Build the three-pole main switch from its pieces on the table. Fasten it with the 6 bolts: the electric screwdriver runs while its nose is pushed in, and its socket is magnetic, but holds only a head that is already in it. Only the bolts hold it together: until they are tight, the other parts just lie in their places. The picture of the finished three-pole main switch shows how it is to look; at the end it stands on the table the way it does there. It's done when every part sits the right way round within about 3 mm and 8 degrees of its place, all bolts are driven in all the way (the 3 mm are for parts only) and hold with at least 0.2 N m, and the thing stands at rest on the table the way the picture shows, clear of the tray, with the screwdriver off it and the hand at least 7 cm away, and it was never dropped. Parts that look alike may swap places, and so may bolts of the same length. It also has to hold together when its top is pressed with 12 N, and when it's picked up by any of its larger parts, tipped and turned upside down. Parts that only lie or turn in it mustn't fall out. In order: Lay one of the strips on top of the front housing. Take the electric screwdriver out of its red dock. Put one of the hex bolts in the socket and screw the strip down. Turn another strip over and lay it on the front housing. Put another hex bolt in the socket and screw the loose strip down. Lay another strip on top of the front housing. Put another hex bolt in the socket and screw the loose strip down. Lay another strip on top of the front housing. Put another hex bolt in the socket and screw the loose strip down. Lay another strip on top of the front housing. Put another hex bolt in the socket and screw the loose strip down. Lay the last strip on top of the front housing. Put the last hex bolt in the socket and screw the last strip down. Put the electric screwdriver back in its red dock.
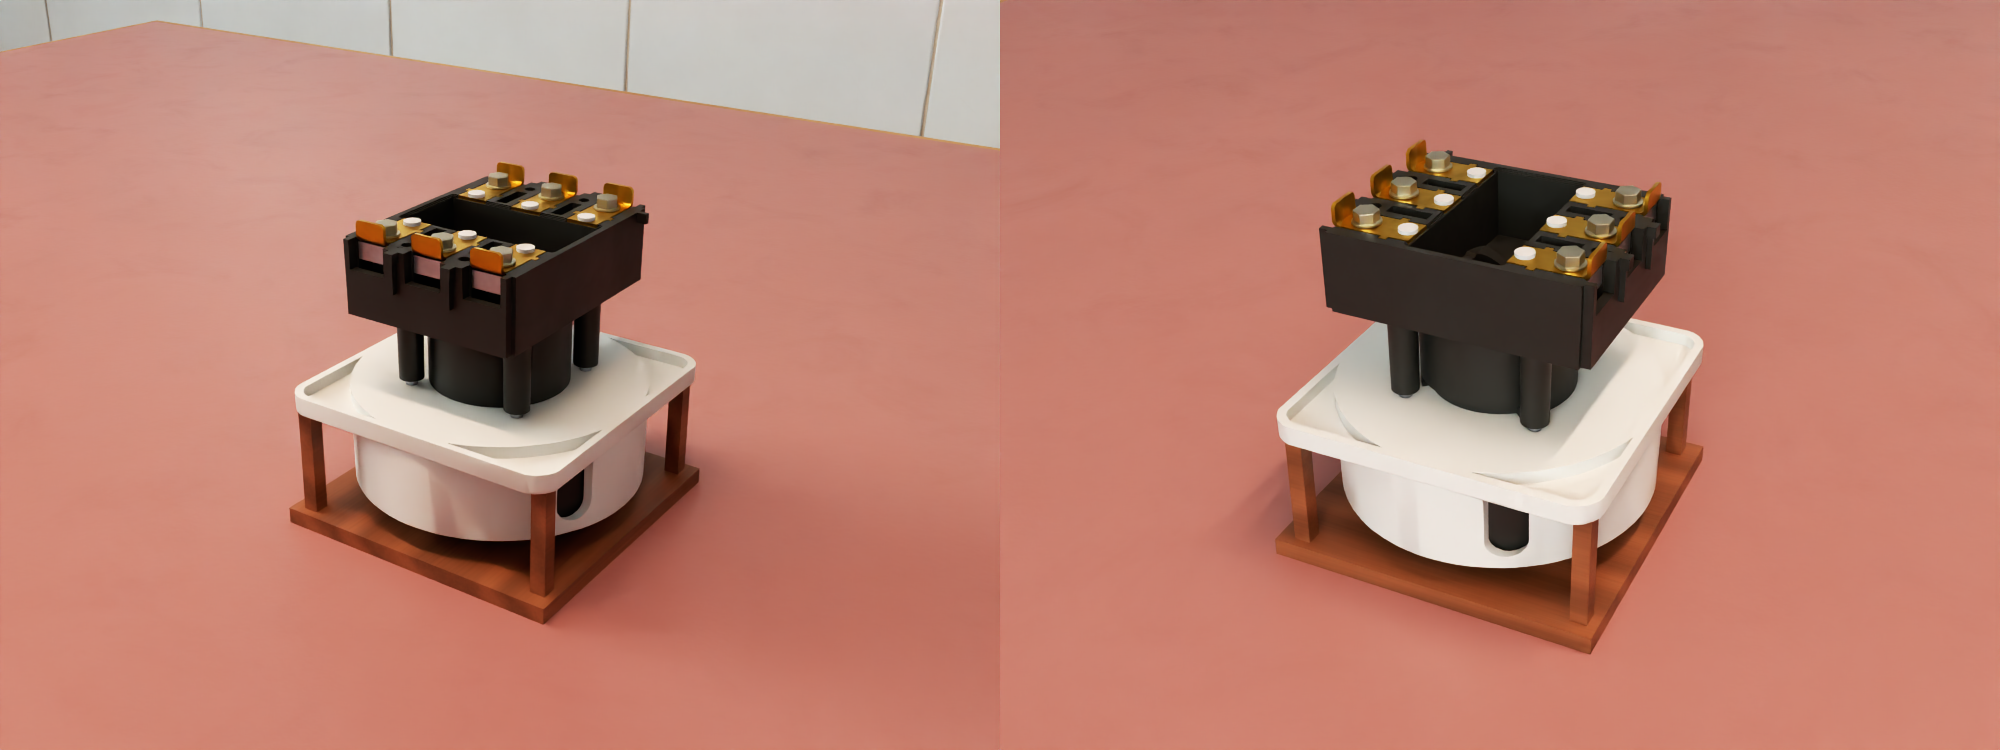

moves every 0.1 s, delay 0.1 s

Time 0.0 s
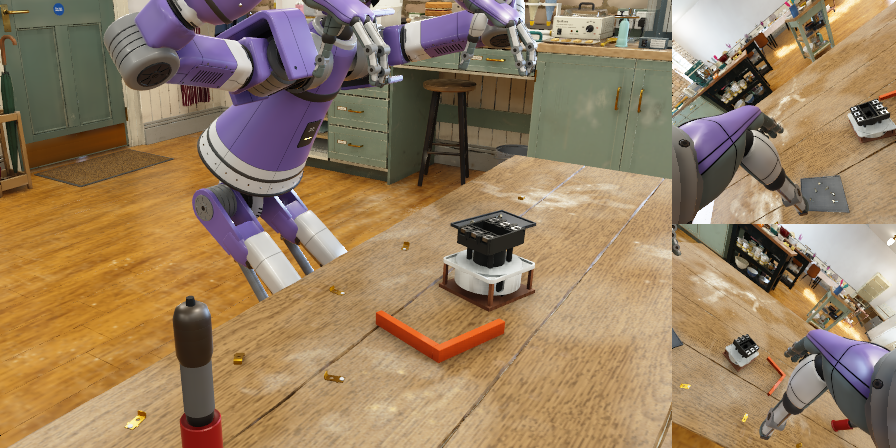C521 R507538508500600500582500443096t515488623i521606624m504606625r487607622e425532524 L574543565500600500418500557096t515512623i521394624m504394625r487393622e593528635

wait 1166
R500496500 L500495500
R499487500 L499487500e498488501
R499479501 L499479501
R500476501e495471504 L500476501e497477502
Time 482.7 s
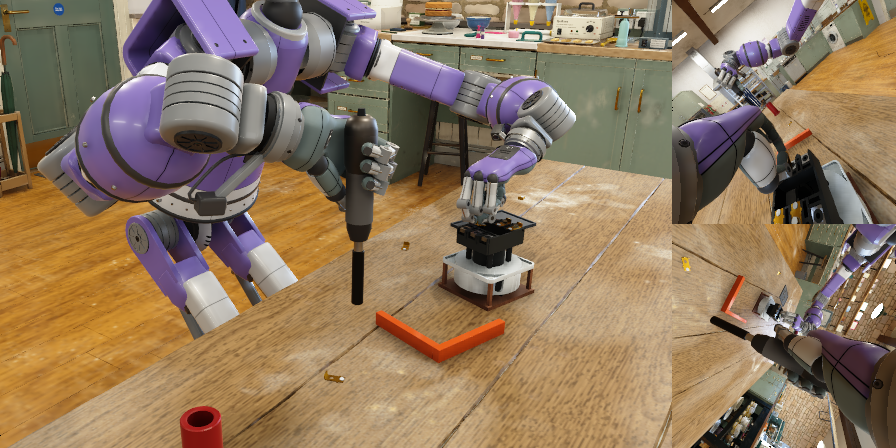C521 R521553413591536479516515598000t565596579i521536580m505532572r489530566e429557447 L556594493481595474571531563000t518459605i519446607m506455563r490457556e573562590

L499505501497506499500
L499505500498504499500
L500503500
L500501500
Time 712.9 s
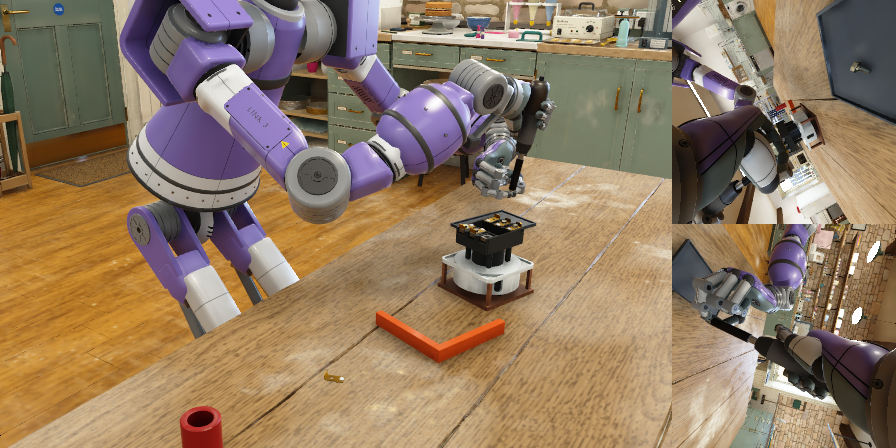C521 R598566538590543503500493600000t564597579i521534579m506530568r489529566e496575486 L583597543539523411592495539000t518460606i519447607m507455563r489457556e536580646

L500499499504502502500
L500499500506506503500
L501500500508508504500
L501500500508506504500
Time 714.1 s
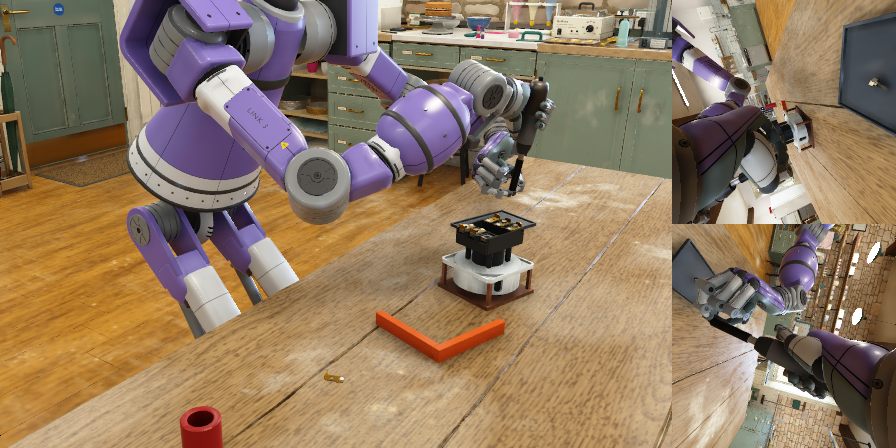C521 R598566538590543503499493600000t564596579i521534579m506530568r489529566e496575486 L583597543541540418590495542000t518460606i519447607m507455563r489457556e542572650

Lt502482488
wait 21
Lt502482489
hold
hold
hold
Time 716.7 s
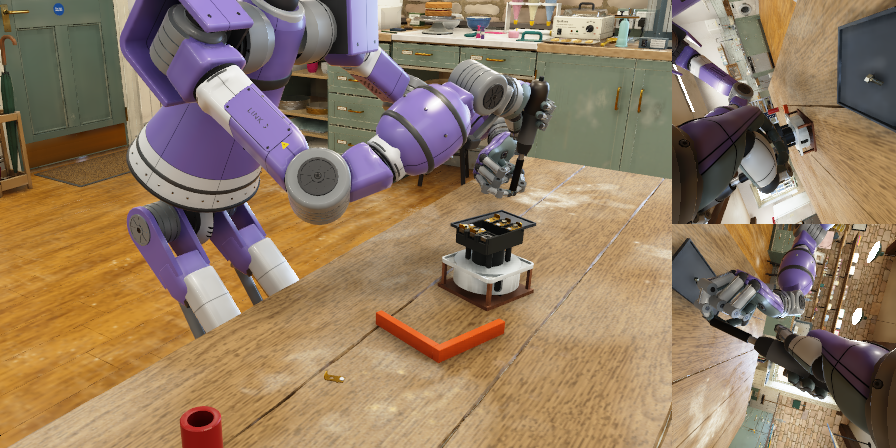C521 R598566538590543503499493600000t564596579i521534579m506530568r489529566e496575485 L583597543537540416592496539000t518459606i519447607m507455563r489457556e543573648

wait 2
L500500500500501500500t501490494i502511492
Lt500499499i500501499
Lt500501500i500499500
Lt500502500i499498500
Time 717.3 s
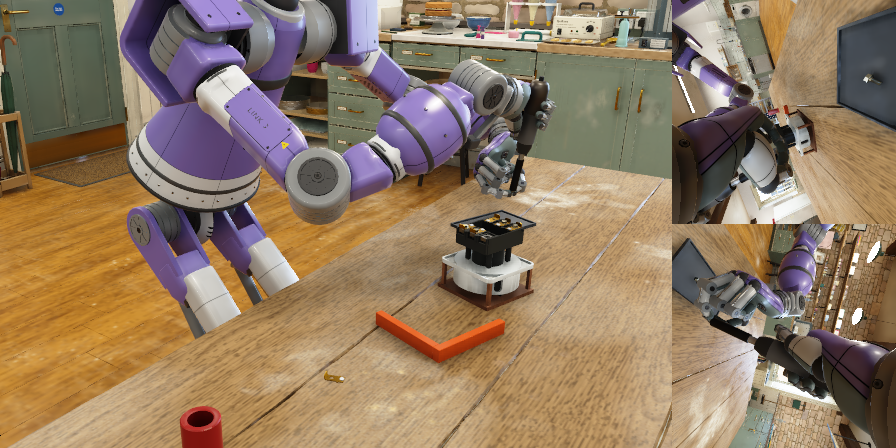C521 R598566538590543503499493600000t564596579i521534579m506530568r489529566e496575485 L583597543537540416592496538000t518460606i519446607m507455563r489457556e543573648

Lt500503500i499498500
Lt500503500i499497500
Lt500506501i499494500m500501504r500502503
Lt500505500m500501506r500501505
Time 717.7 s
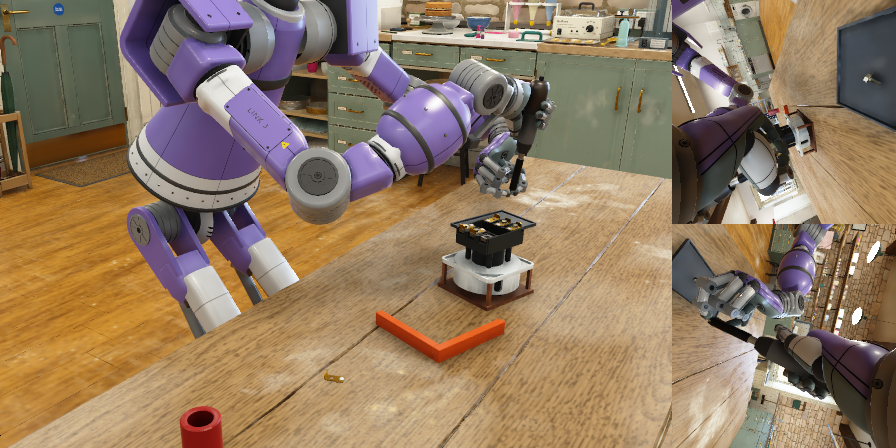C521 R598566538590543503500493600000t564597579i521534579m506530568r489529566e496575486 L583597543537540416592496538000t518463606i519443607m507455563r489457556e543573648

Lm500500506r500501505
Lm500500506r500501506
Lm500500505
L500501500m500500502r501501504
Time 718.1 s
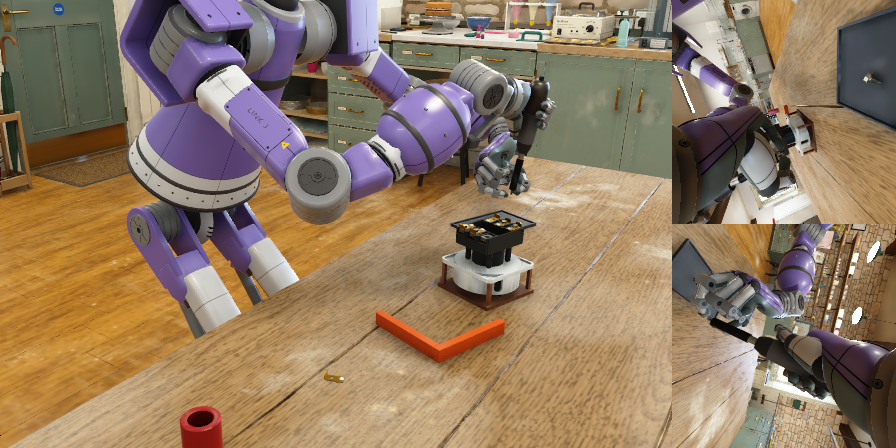C521 R598566538590543503500493600000t564597579i521534579m506530568r489529566e496575486 L583597543537540416592496538005t518467606i518439607m507456571r490459563e543573648

L499502500m499500502
L499504501
L499505503
L498506506m500500501
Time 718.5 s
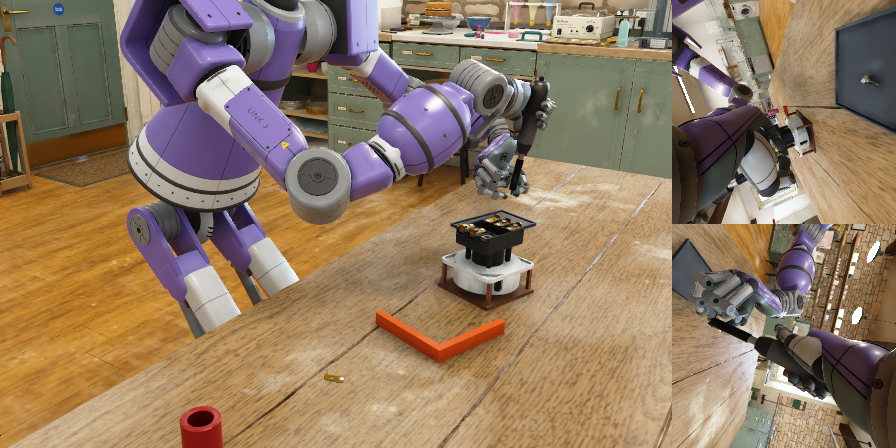C521 R598566538590543503500493600000t564597579i521534579m506530568r489529566e496575486 L583598543537540416592496538005t518467606i518439607m506457574r490460566e543573648

R499495498 L494504506500498500500
R498487495 L488499503500496500500
R494480488498498499500 L481496496501492501500
R485479476496495498500 L477496486501486501500
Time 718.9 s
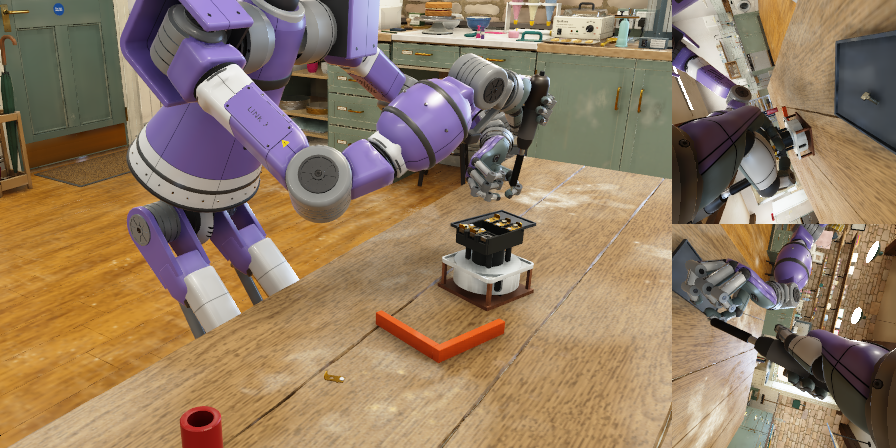C521 R597562537590543504499493600000t564597579i521534579m506530568r489529566e496574485 L580599545540540418591496542005t518467606i518439607m506457574r491460566e540572651

R479483469495493498500e484485468 L476498479501484501500e501489508
R479489470495493498500 L480499480501486501500
R481493474496493497500 L482500482500488501500e510492498
R482496476496494497500 L482500481499489501500t499497500i500503500e498513491
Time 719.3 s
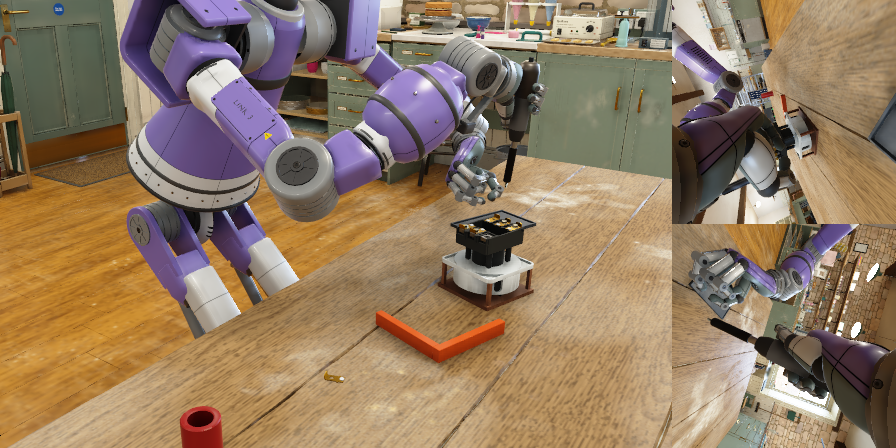C521 R589556525591539509490501599000t564597579i521534579m506530568r489529566e491569474 L571599537556542429580496560005t518468606i518439607m506457574r491460566e540568654

R480499474495494497500 L480499478500489501500t499495500i500504500e476543480
R478502471495493497500 L480500476501486502500i501505500
R482506476496494498500 L482501474501483502500i500505500
R488509484497496499500 L481503472500481501500i500505500
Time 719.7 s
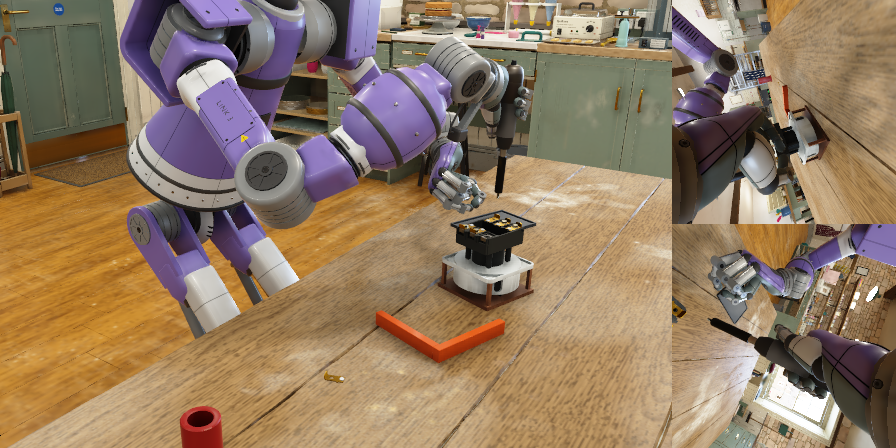C521 R581556514592535515481508598000t564597579i521534579m506530568r489529566e482569467 L563599528567544440567498574000t517463606i519443608m506457574r491460566e532583646

R495508493499498499500 L480504470500480501500t500499500i500505500
R498505498 L479504469501480502500t501498501i501504500
L480505469501481502500t500497501e441522439
L481507468501481502500t500496500e449512445
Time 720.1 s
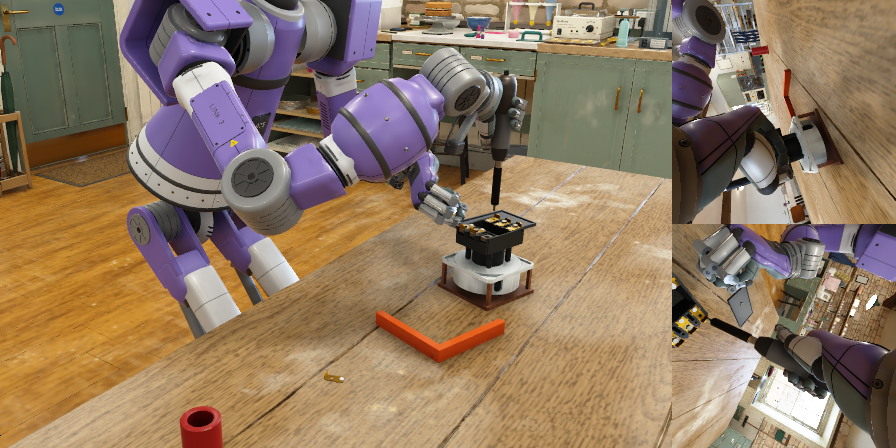C521 R579559511593534517478510597000t564597579i521534579m506530568r489529566e478571465 L556601516580546461544500590000t517461607i519448608m506457574r490460566e507603622

L485509470500482501500t500500499i500501499e464504455
L489512472500482501500t501494496i501507496m500500499r500500499e474500462
L496514478500487501500t502487492i502513491m500500497r500500497e491500475
L503515488t503481487i504518486m500500497e509501492
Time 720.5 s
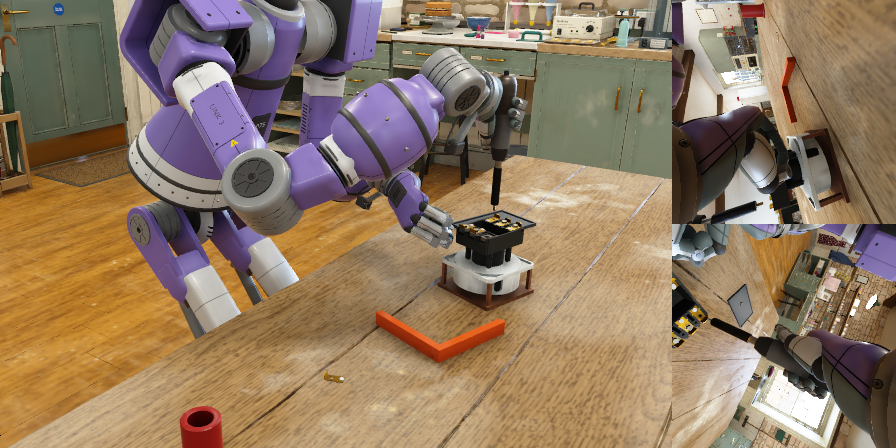C521 R579559511593534517478510597000t564597579i521534579m506530568r489529566e478571465 L550605504586549484519500598000t517460606i520449607m506457574r491460565e491606601

L505512495500499500500t504480486m500500497r500500497e514502501
R500499500 Lm500500497r500500497
Lm500500497
L500500500m500500497r499500497
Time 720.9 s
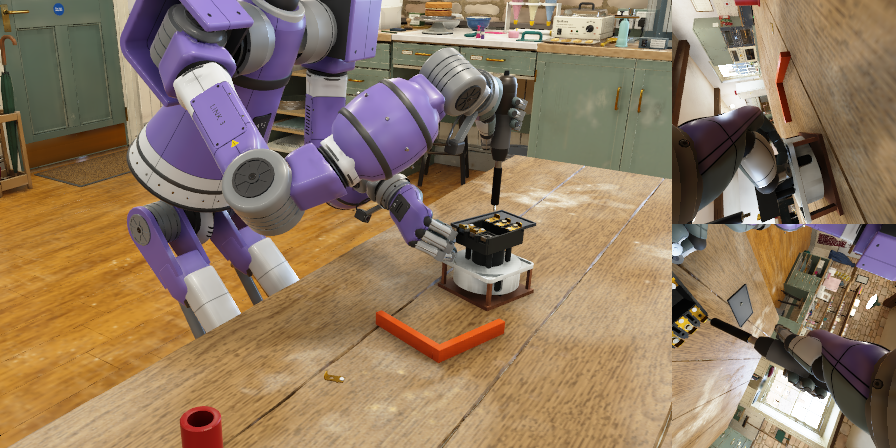C521 R579559511593534517478510597000t564597579i521534579m506530568r489529566e479571465 L552609502586549486516500599000t517459606i520450607m506457569r491459561e494607599

Lm500500497
Lt504481487i504517487m500500497r500499497
Lt503484489i503514489m500500497e504500501
L500500500t503486491i503513491m500500497r500499498e508500502
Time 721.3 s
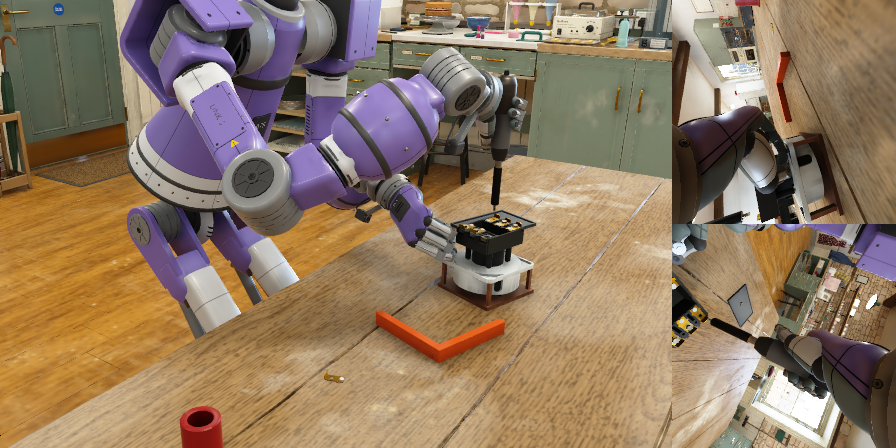C521 R579559511593534517478510597000t564597579i521534579m506530568r489529566e478571465 L552609502586549486516500599000t517459606i519450607m506456566r490459558e494607599

L500501500t502487492i502512492m500499498r500499499e509500503
L501502500t502488493i502511493r500499499e509500503
L500502500i502510493m500499499r500499499e510500503
Lt502489493e510500503
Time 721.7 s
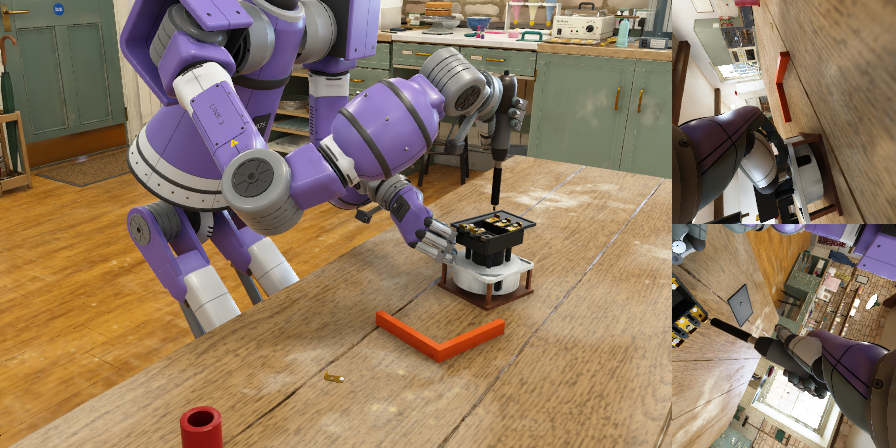C521 R579559511593534517478510597000t564597579i521534579m506530568r489529566e478571465 L552610502586549486516500599000t517459606i520450607m506456563r490458556e497607600

L500502501i502510494e509500503
L500503500t502489494e509500503
L500504500t502490494i502509494e509500503
L500506500e509500503
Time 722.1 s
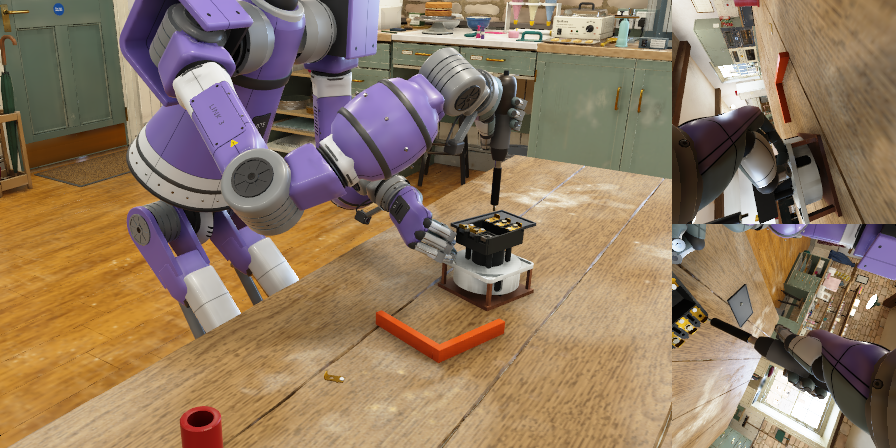C521 R579559511593534517478510597000t564597579i521534579m506530568r489529566e478571465 L552610502586548485516501599000t517459606i519450607m506455562r490457556e501607602

L501508500e509500504
L501510500e509499504
Le509499504
L500510501e508499504
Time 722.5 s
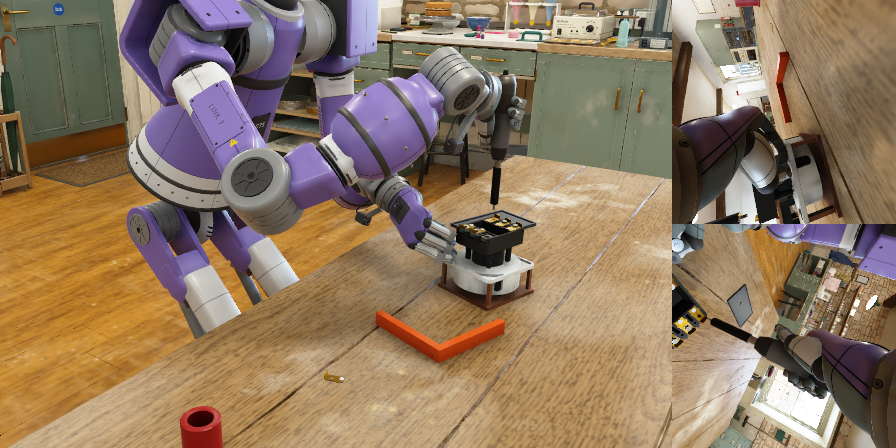C521 R579558511593534517478510597000t564597579i521534579m506530568r489529566e478571465 L552610502586548485516502599000t517460606i519450607m506455562r490457556e505606603

Li502509495
hold
hold
hold
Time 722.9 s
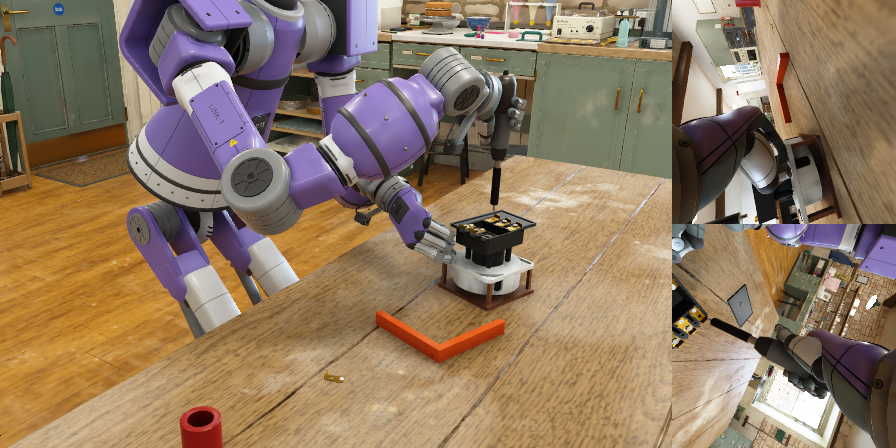C521 R579558511593534517478510597000t564597579i521534579m506530568r489529566e478571465 L552610502586548485516502599000t517459606i519450607m506455562r490457556e507606603

hold
hold
hold
hold
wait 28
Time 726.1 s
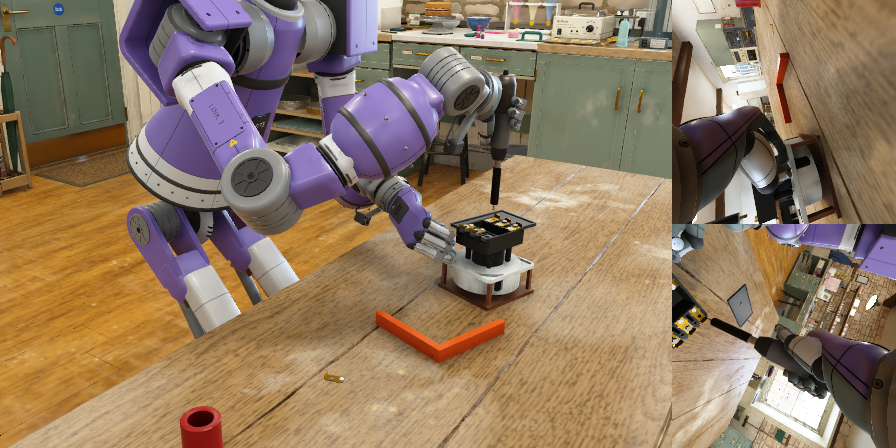C521 R579558511593534517478510597000t564597579i521534579m506530568r489529566e478571465 L552610502586548485516502599000t517459606i519450607m506455562r490457556e507606603

hold
hold
hold
hold
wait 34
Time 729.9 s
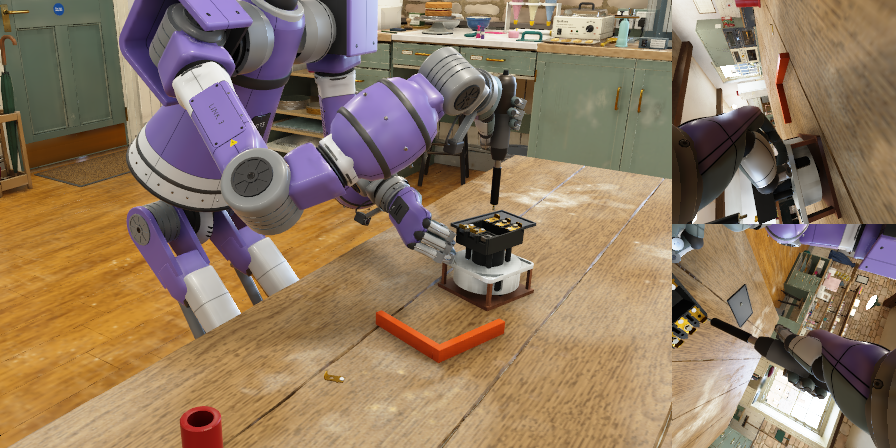C521 R579558511593534517478510597000t564597579i521534579m506530568r489529566e478571465 L552610502586548485516502599000t517459606i519450607m506455562r490457556e507606603

hold
hold
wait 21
R501502500499500501500
R502505501498500501500
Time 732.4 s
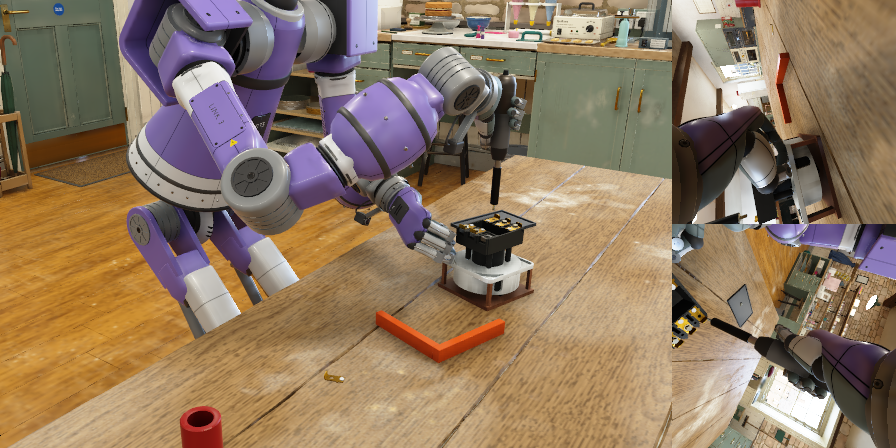C521 R579558511593534517478510597000t564597579i521534579m506530568r489529566e478571465 L552610502586548485516502599000t517459606i519450607m506455562r490457556e507606603

R502505501
R501505500
R500504500
R500504500
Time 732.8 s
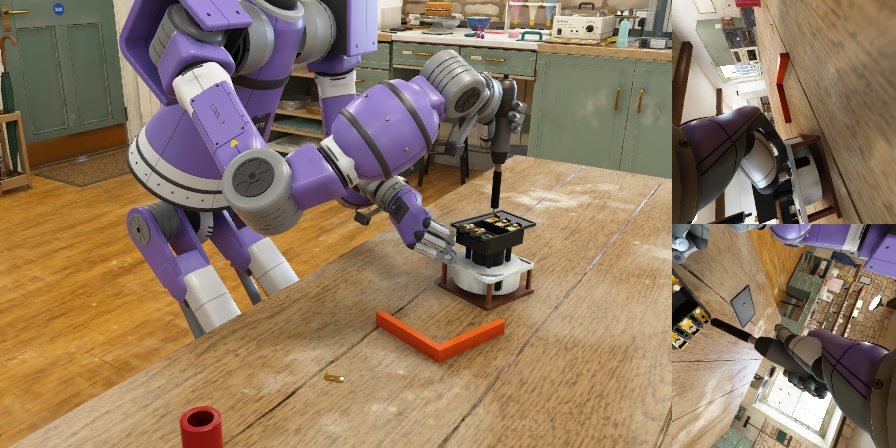C521 R579560511592534517478512597000t564597579i521534579m506530568r489529566e478571466 L552610502586548485516502599000t517459606i519450607m506455562r490457556e507606603

hold
R501502499
R501502499
hold
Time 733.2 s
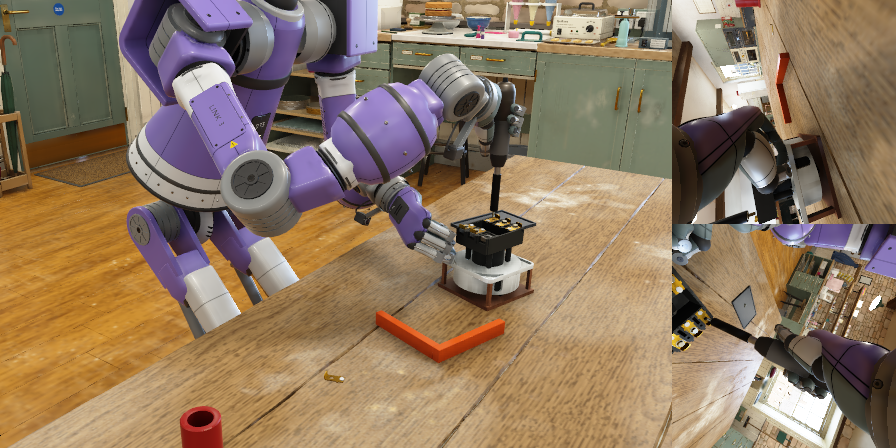C521 R579562512592534517478512597000t564597579i521534579m506530568r489529566e478572466 L552610502586548485516502599000t517459606i519450607m506455562r490457556e507606603

R500501500
R500501499
R500501499
R501501499
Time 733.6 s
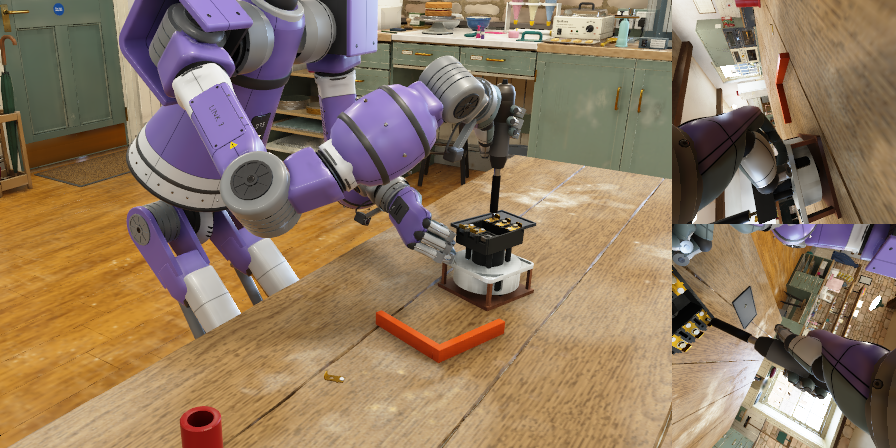C521 R579562512592534517478512597000t564597579i521534579m506530568r489529566e478572466 L552610502586548485516502599000t517459606i519450607m506455562r490457556e507606603

hold
R501501500
R500501500
hold
hold
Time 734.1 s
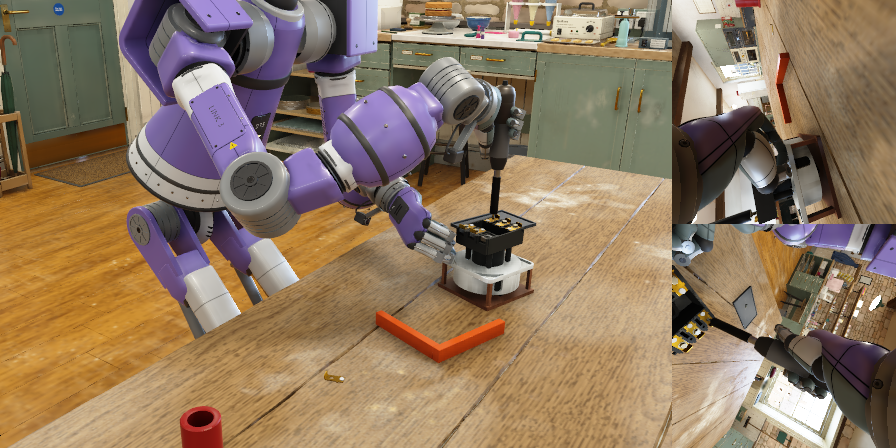C521 R579563512592534517478512597000t564597579i521534579m506530568r489529566e478572466 L552610502586548485516502599000t517459606i519450607m506455562r490457556e507606603

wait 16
R501501499
R501502499
R502502499
R501502499
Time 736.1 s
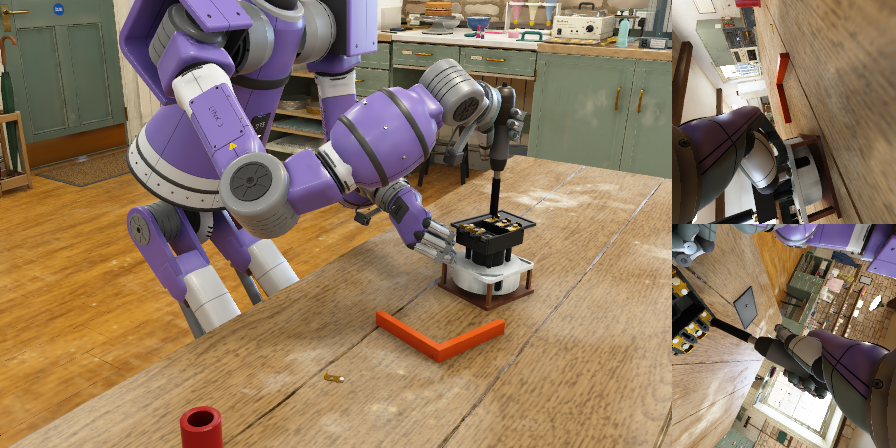C521 R579563512592534517478512597000t564597579i521534579m506530568r489529566e478573466 L552610502586548485516502599000t517459606i519450607m506455562r490457556e507606603

R501502499
R500503499500500501500
hold
R500503500
R501504500
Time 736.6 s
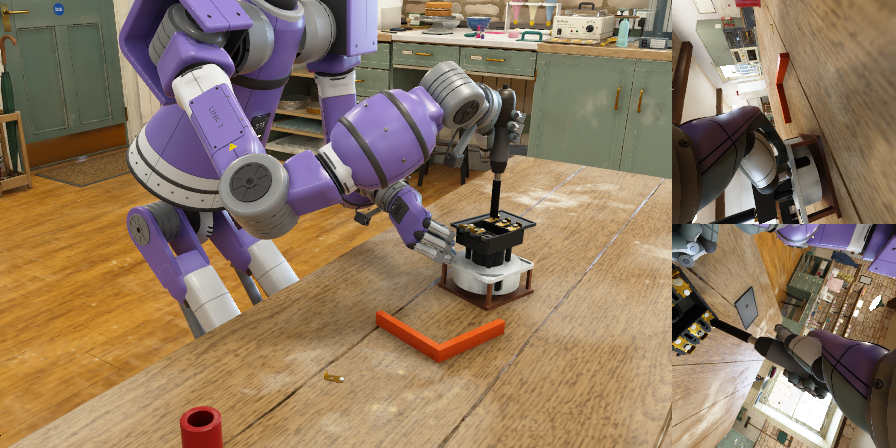C521 R579564511592535517478512597000t564597579i521534579m506530568r489529566e477573466 L552610502586548485516502599000t517459606i519450607m506455562r490457556e507606603

R501505500
R501505499r500502497
R501506499
R501506500
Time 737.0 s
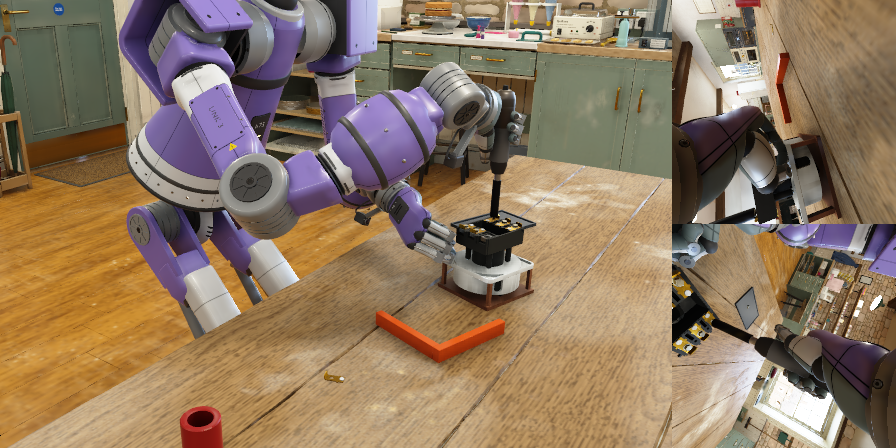C521 R579565511592535517478512597000t564597579i521534579m506530568r489529566e477573466 L552610502586548485516502599000t517459606i519450607m506455562r490457556e507606603

R501507500
hold
R501507499
hold
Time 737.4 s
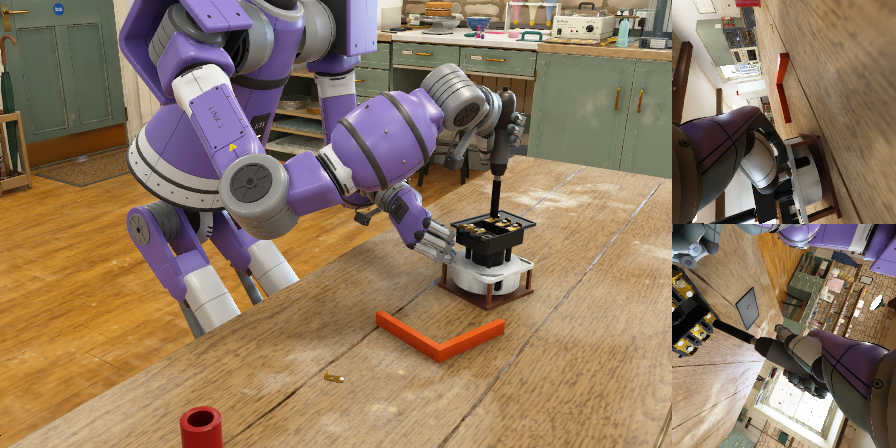C521 R579565512592535517478512597000t564597579i521534579m506530568r489529566e477573467 L552610502586548485516502599000t517459606i519450607m506455562r490457556e507606603

R501507499
hold
hold
R501507500
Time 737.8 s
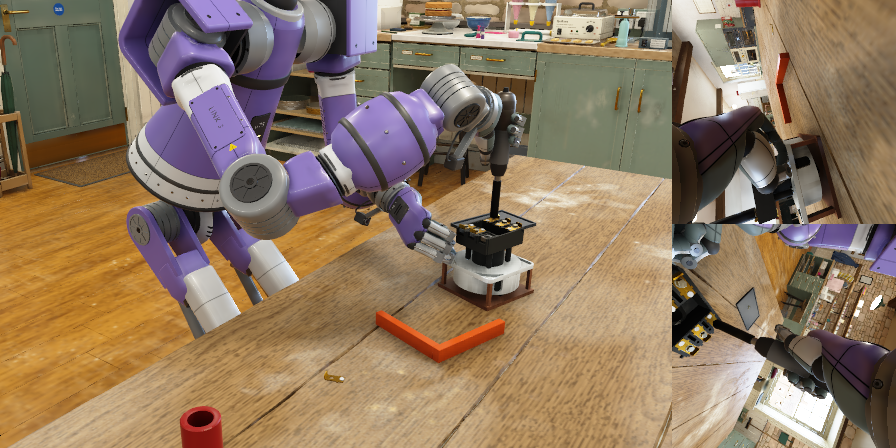C521 R579565511592535517478512597000t564597579i521534579m506530568r488529566e477573467 L552610502586548485516502599000t517459606i519450607m506455562r490457556e507606603

hold
hold
R501507499
hold
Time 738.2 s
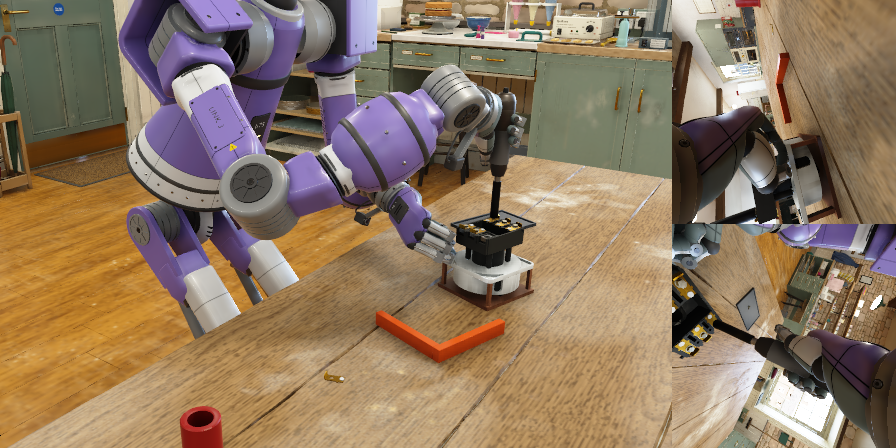C521 R579566512592535517478512597000t564597579i521534579m506530568r488529566e478573467 L552610502586548485516502599000t517459606i519450607m506455562r490457556e507606603

R501507500
R501508500
hold
hold
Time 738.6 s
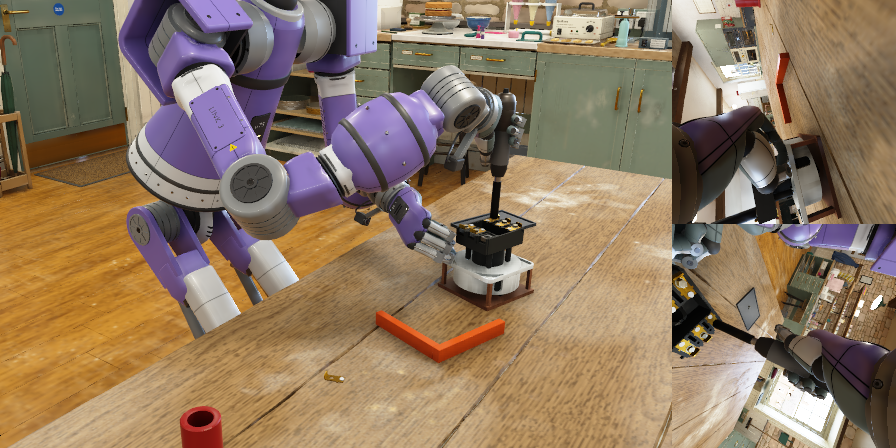C521 R579566512592535517478512597000t564597579i521534579m506530568r488529566e478573467 L552610502586548485516502599000t517459606i519450607m506455562r490457556e507606603

hold
hold
hold
hold
